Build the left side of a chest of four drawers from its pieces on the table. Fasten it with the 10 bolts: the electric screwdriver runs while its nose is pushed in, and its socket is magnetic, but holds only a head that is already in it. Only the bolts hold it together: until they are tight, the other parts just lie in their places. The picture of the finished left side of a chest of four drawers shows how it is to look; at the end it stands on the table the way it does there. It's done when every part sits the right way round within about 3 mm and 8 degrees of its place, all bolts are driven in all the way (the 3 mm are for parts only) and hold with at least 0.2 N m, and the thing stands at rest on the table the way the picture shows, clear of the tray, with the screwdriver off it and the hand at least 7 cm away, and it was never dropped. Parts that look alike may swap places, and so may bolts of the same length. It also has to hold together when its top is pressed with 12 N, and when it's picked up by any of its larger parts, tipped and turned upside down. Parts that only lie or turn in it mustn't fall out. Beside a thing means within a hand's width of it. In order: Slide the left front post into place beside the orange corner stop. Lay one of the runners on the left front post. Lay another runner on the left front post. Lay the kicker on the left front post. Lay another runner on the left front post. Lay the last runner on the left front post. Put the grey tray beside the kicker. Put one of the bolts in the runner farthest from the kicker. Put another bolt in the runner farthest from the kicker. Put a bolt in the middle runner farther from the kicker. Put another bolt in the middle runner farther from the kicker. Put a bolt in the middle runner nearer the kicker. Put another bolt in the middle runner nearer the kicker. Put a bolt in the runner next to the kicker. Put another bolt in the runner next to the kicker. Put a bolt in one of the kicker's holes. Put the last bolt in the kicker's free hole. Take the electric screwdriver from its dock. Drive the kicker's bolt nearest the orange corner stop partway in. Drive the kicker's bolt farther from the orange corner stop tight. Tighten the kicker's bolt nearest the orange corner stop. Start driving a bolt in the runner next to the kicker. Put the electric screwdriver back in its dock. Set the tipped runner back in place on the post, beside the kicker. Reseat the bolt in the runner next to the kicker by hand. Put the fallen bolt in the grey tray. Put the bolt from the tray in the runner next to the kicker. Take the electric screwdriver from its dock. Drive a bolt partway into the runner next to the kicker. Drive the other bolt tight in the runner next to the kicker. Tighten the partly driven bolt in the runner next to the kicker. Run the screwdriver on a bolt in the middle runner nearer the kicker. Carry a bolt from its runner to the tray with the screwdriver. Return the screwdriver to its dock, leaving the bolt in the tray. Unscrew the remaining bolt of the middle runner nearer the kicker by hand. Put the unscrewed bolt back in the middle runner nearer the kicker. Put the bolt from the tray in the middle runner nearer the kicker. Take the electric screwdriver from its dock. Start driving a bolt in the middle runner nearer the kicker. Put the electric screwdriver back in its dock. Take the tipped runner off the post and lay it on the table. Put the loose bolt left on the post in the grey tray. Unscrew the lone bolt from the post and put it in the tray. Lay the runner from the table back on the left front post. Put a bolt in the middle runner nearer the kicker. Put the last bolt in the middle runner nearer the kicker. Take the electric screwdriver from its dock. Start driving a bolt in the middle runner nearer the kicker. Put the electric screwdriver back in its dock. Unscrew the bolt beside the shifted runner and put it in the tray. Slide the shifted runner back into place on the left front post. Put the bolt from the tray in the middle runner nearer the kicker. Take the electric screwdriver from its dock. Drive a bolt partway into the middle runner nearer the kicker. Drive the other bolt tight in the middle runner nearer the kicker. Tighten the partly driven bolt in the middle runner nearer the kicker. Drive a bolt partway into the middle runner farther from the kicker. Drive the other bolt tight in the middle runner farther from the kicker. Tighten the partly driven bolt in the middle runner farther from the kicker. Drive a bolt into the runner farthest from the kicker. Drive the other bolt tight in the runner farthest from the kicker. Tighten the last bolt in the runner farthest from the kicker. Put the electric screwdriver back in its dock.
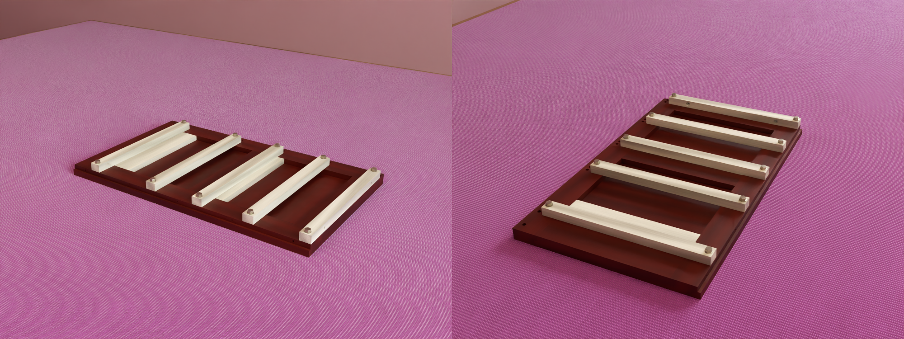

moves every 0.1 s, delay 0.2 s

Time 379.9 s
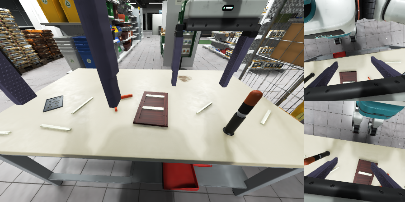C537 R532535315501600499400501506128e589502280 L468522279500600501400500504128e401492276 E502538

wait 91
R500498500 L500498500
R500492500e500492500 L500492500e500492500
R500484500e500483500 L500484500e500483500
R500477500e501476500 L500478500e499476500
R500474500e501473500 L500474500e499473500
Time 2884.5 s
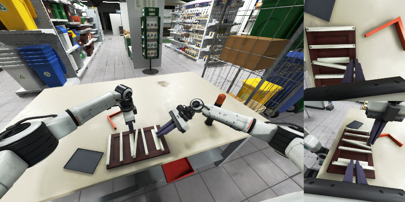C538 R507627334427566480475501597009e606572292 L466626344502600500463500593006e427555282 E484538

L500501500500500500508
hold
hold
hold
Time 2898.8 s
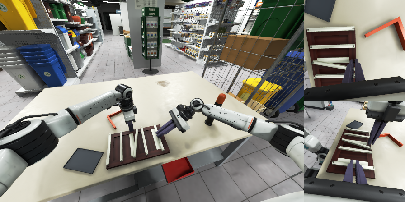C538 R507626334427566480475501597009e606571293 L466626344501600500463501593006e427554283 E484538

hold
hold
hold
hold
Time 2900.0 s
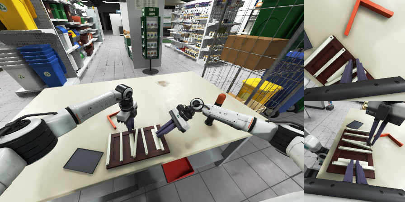C538 R507626334427566480475501597009e606571293 L466626345501600499540501592014e427553283 E484538

L500500501500550499500
L500500500500550499500
L499500500500550500500
L500500500500550500500
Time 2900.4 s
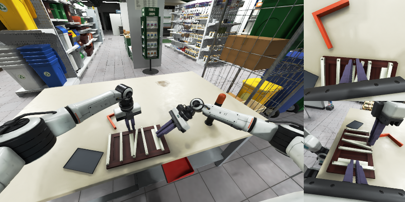C538 R507626334427566480475501597009e606571293 L466626347501600499592500539014e427552283 E484538

L501500501500550500500
L500500501500550500500
L500500500500550500500
L500500500500550500500
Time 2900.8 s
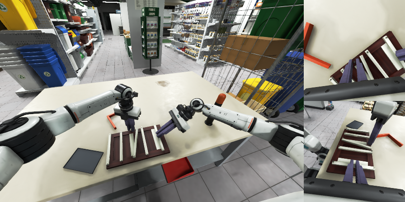C538 R507626334427566480475501597009e606571293 L467626347500600499594500465014e426552283 E484538

L500500500500550500500
L500501500500550500500
L500501500500550500500
L500500500500549500500
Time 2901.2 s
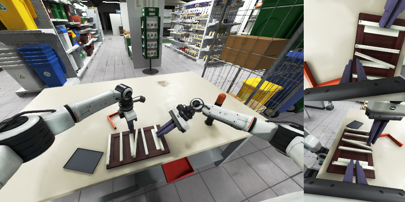C538 R507626334427566480475501597009e606571293 L469626347499600500544500410014e426551283 E484538

L500500500500549500500
L500500500499550500500
L500500500499550500500
L500501500500550500500
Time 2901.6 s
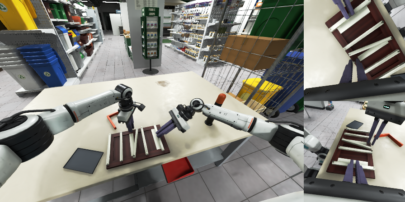C538 R507626334427566480475501597009e606571293 L469626346499600501471501404014e426550283 E484538

L500501501500550500500
L500500501500550500500
L500500500500550500500
L500500500500550500500
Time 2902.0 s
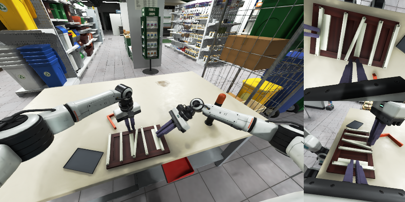C538 R507626334427566480475501597009e606571293 L469626344500600501413500450014e427550283 E484538

L500500501500537500500
L500501501500517500500
L500501500
hold
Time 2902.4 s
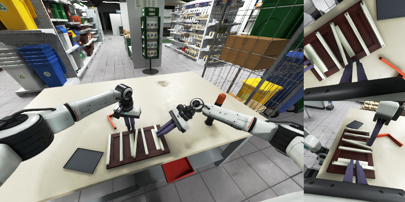C538 R507626334427566480475501597009e606571293 L468626344501600501401501516014e427549283 E484538

L500500500500499500486
hold
hold
hold
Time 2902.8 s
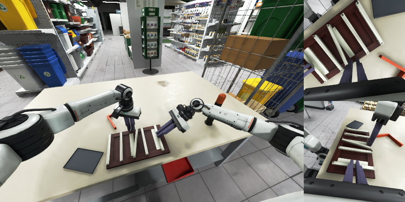C538 R507626334427566480475501597009e606571293 L468626344501600501402501519014e427550283 E484538

hold
hold
hold
hold
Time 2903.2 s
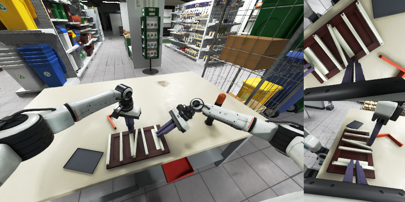C538 R507626334427566480475501597009e606571293 L468626344501600501402501519006e427550283 E484538

hold
hold
hold
hold
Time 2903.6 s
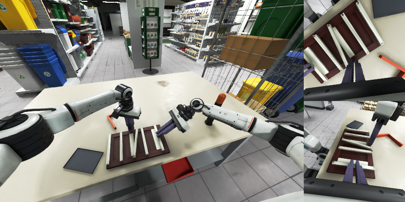C538 R507626334427566480475501597009e606571293 L468626344501600501402501519006e427550283 E484538

hold
hold
hold
hold
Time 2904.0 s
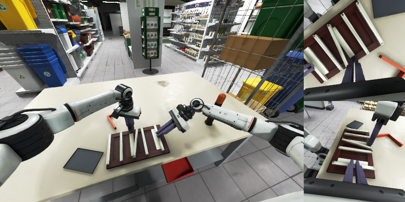C538 R507626334427566480475501597009e606571293 L468626344501600501402501519006e427550283 E484538

L500500500500494500500
L500500500500475500500
L500500500500458500500
L500500500500451500500
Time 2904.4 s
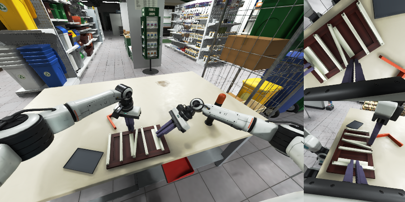C538 R507626334427566480475501597009e606571293 L468626344501600501401501515006e427550283 E484538

L500500501500450500500
L500500501500450500500
L500500501500450500500
L500500500500450500500
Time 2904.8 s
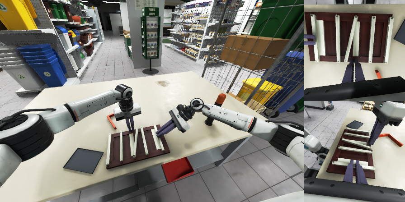C538 R507626334427566480475501597009e606571293 L469626344500600501414500449006e427550283 E484538

L500500500500450500500
L500500500500451500500
L500500500500450500500e499505499
L500500500500450500500
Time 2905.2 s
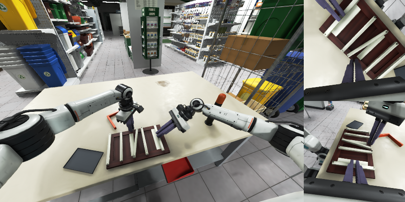C538 R507626334427566480475501597009e606571293 L469626346499600500472500404006e427550283 E484538

L500500500500450500500
L500500501500450500500
L500500501500450500500
L500500500501450500500
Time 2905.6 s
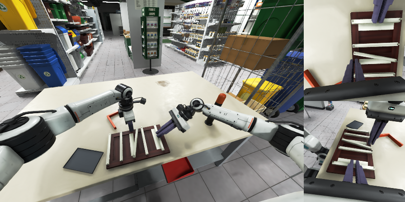C538 R507626334427566480475501597009e606571293 L469626347499600499545500411006e427551283 E484538

L500500500501450500500
L500500500500450500500
L500500500499450500500
L500500500500450500500
